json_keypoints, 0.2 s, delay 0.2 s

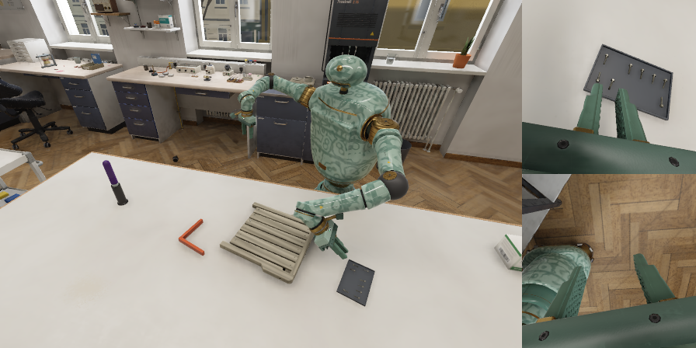R 411 -390 151, 0 1 -100, 17 -98 -1, 58. L 445 467 67, -43 62 -65, 79 61 6, 17. Base. Camera 977 821 823, -39 -71 -58, -88 47 0
{"right": {"points": [411.6, -390.9, 271.0, 404.7, -352.1, 151.3, 418.2, -428.5, 150.8]}, "left": {"points": [496.7, 392.5, 145.6, 459.4, 478.3, 68.1, 430.2, 455.5, 65.9]}, "base": [0.0, 0.0, 0.000]}

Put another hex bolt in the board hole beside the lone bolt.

{"right": {"points": [411.9, -391.0, 270.9, 405.0, -352.2, 151.1, 418.4, -428.6, 150.7]}, "left": {"points": [469.0, 409.7, 108.5, 427.6, 504.0, 44.2, 396.9, 483.2, 44.1]}}
